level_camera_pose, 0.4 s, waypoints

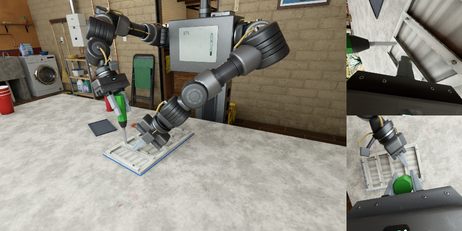R -181 230 589, 35 90 -27, -61 0 -80, 31. L -143 356 556, -69 70 18, 68 71 -18, 0. Base. Camera 388, -1 40 92, 100 3 0
R455557397535590473439500420031 L464589389431570518568571482000 B500500500

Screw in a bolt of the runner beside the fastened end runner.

R455558397536590474439501420000 L464590389432571518569571483000 B500500501
